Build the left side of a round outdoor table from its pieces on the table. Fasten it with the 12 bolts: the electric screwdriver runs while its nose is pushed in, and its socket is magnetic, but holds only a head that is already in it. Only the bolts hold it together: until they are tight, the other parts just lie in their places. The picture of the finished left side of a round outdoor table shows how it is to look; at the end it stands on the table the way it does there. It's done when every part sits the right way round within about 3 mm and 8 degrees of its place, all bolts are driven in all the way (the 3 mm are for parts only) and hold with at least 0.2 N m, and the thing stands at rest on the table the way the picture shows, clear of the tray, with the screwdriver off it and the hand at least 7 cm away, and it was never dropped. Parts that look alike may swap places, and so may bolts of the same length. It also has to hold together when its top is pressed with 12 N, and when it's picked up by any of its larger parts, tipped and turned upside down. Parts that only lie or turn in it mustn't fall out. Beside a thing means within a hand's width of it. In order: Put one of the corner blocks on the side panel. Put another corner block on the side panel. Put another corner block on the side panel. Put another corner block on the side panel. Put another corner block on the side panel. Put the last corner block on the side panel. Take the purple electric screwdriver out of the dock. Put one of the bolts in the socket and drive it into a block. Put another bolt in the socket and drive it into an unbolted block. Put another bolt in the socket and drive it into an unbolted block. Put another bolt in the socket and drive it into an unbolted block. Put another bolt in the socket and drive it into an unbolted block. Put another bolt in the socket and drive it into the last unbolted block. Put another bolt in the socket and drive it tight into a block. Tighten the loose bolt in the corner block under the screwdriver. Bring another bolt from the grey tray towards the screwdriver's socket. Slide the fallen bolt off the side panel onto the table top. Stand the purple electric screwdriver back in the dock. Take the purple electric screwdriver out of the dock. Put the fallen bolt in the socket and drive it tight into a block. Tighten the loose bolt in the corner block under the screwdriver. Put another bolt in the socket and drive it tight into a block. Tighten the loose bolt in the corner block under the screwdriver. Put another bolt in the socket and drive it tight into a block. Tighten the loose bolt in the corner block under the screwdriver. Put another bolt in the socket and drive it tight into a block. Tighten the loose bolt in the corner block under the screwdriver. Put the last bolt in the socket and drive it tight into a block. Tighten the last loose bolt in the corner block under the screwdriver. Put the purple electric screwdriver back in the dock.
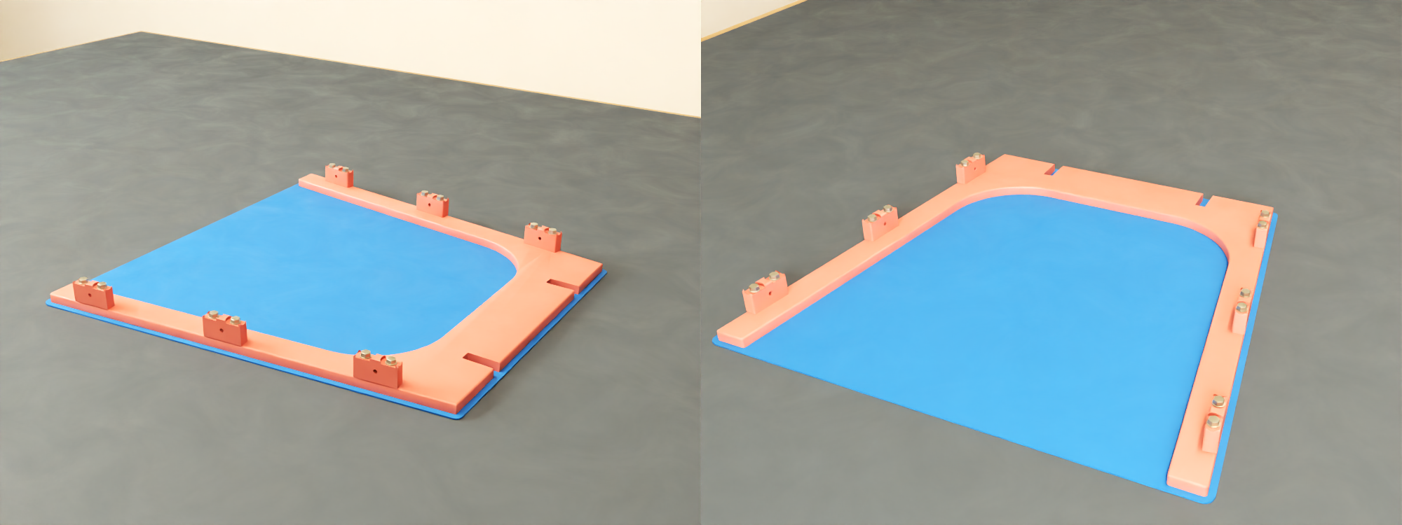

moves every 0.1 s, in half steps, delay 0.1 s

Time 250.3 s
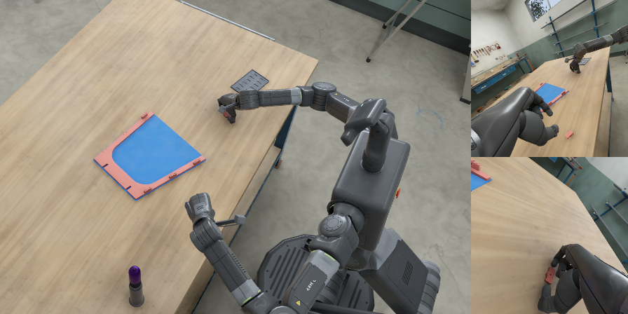C553 R540908600500600499450500586023t516521606i516573608m506543575r490540566l479539559e630868599 L522859462515592536534530411009t515470624i515436625m507456574r490460566l479461560e570838365

R503504500
R502498501
hold
hold
R503498500
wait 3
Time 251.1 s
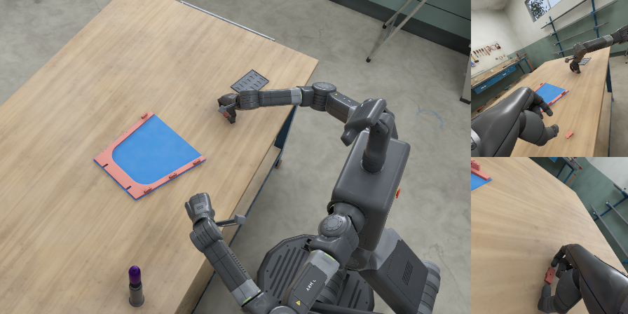C553 R540908600500600499450500586022t516521606i516573608m506543575r490540566l479539559e630868599 L522859462515592536534530411009t515470624i515436625m507456574r490460566l479461560e570838365

Rt500502500i500498500
Rt500501500i500499500m500500499
R502500501t500504499i500496499m500500498r500500499l500500499
Rt501506498i501494498m500500497r500500497l501500497
Rt501506498i501494498m500500497
Rt501505499i501495499m500500497r500500497
Rt500504500m500500497r500500497l501500498
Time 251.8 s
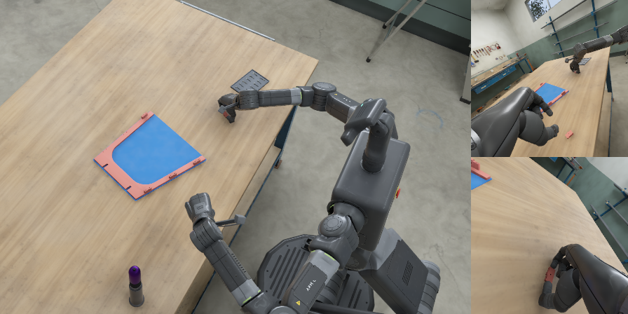C553 R540908600500600499450501586014t517526605i517568606m506543571r490540563l479539557e630868598 L522859462515592536534530411009t515470624i515436625m507456574r490460566l479461560e570838365

Ri500497500m500500497l500500498
Rt500504499i500496499m501500497r500500497l500500498
Rt501505499i501495499m501500497r500500497l500500498
Ri501494499m500500497l500501498
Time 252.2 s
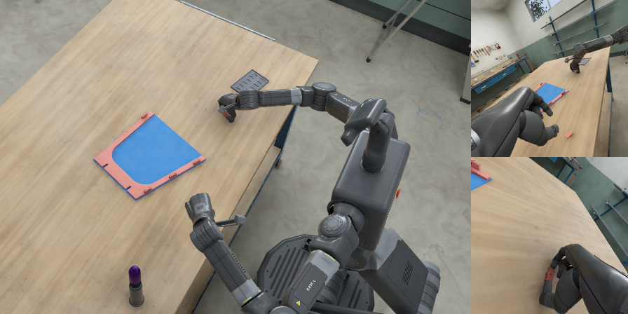C553 R540908600500600499450501586013t517527606i517567607m506543568r490540560l479539554e630868598 L522859462515592536534530411009t515470624i515436625m507456574r490460566l479461560e570838365

Rm500500497r500501497l500501498
Rt501506498m500500497l500501498
Rt500506498i501494498m500501498
Rr499501499l500501499
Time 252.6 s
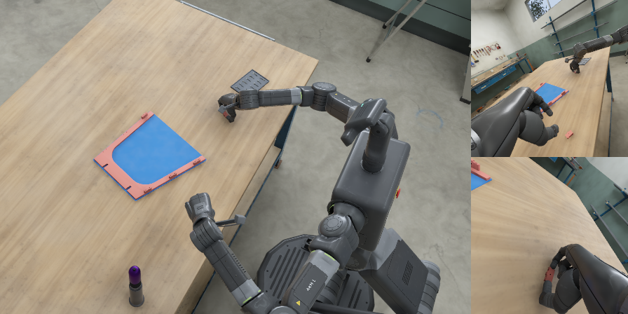C553 R540908600500600499450501586013t517527606i518567607m507543564r491541557l479540552e630868598 L522859462515592536534530411009t515470624i515436625m507456574r490460566l479461560e570838365

Rm500501499
Rm500501499r499501499
Rr500502499
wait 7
R503494500 L503498505t500499500
R503482500 L503496518t501494499i501505499m500500499r500500499l500500499
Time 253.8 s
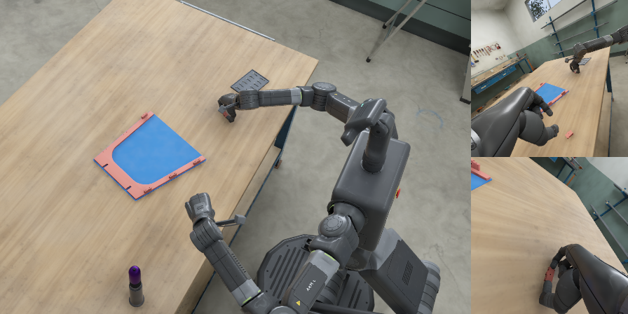C553 R540908600500600499450501586014t517527606i518567607m506545563r490543556l478541551e630868598 L522859462515592536534530411009t515470624i515436625m507456574r490460566l479461560e570838365

R504464498500498500500 L503496534503502500500t501490498i501509498m500500497r500500497l500500497
R506444492497492500500 L505494553506506499500t501489497i502510497l501500497
R512432482496480502500 L507494570506506499500t499504501i499497501m500500501r500500501l500500501
R522434466495460503500 L508492592506508499500l500500502
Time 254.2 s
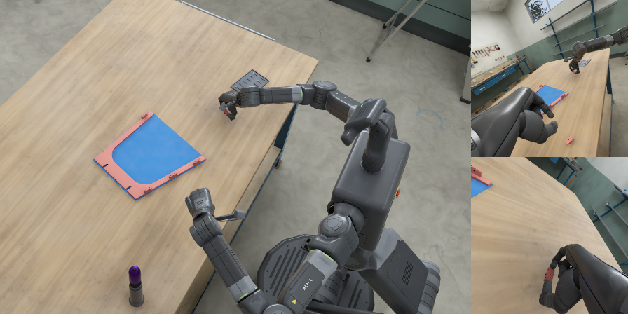C553 R540902599500600499448501585014t517527606i518567607m506545563r490543556l478541551e630866599 L522859468516591538533531411000t516462623i516444623m507456572r490460563l479461557e566841368

R531442453491446505500 L509490606507508501500
R536450447489440507500 L511490613508508499500l500500501
R537456445491440505500e551482526 L511490613508508499500e441526581
R538462441491438505500 L508490610508508499500
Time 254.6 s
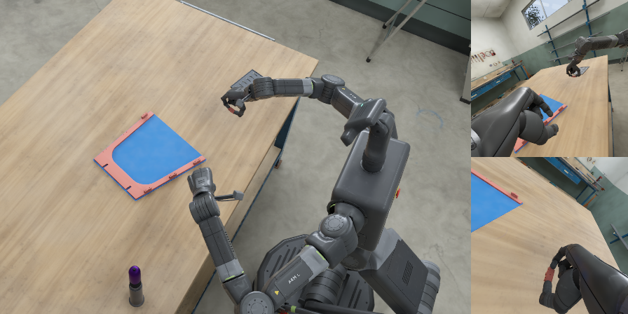C553 R545891591498600493424503564014t517527606i518567607m506545562r490543556l478541551e638862604 L523858488519589541528535410007t515469625i515438625m507456574r490460566l479461559e554849381

R535460438486438504500 L508490610508510499500
R530460432482442503500 L510490611508508499500
R517456426473452498500 L511490607508508499500
R495456418462470490500t501506498 L510490596507506501500
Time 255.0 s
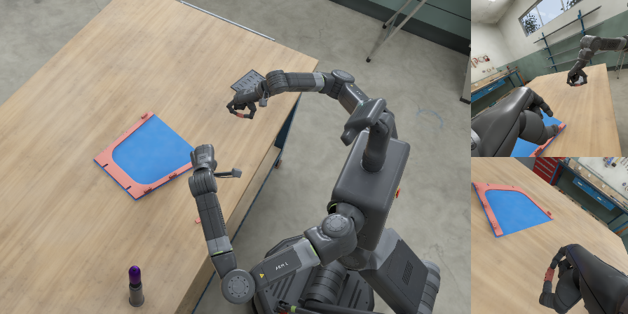C553 R552883578499599485404504528014t517527606i518567607m506545562r490543556l478541551e646859608 L525856510523587544523539411007t515469625i515437625m507456574r490460566l479461560e544853400

R476458416454490481500 L508492579507506501500e480502569
R462464423452510474500 L504496558507504501500
R454470429453522469500 L504496539
R452476435454528468500 L503496525503502500500
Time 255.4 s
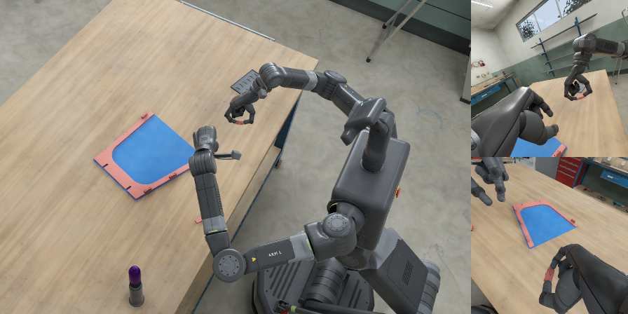C553 R550876564510592462402517514014t517527606i518567607m506545562r490543556l478541551e635859604 L526855525525585546519542411007t515469625i515437625m507456574r490460566l479461560e539854414

R452478438454528468500 L502494517
R451478440456528469500e438498462
R453480441457528470500 L503496503
R459482446463526472500
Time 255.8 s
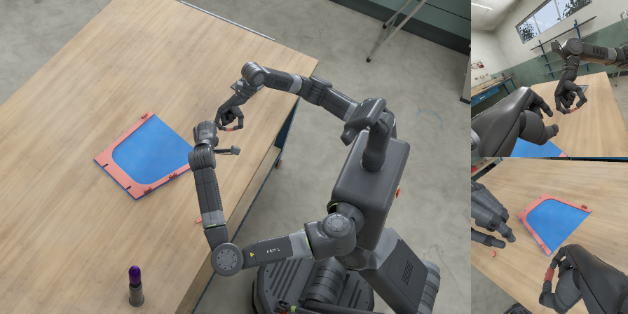C553 R539870548519568430414547522014t518527606i518567607m506545562r490543556l478541551e621859597 L526854531526584547518544412007t515469625i515437625m507456574r490460566l479461560e538854418

R468484453469520478500 L503496500
R478488467477516484500
R485492477483512489500
R491496485489508494500
